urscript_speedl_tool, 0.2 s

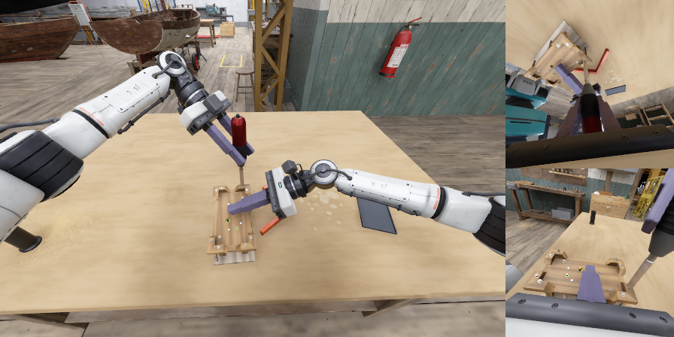R -55 430 292, -89 46 -7, -9 0 100, 0. L -22 297 369, 64 69 -34, 47 0 88, 36. Base. Camera 1276, 0 68 73, 100 0 0

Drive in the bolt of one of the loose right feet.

speedl(in_tool([0.000, 0.000, 0.000, 0.00, 0.00, 0.00]), a=5) # right
rq_move(255) # right
speedl(in_tool([-0.009, -0.003, -0.012, 0.00, 0.00, 0.00]), a=5) # left
rq_move(255) # left
set_base([0.000, 0.000, 0.00])
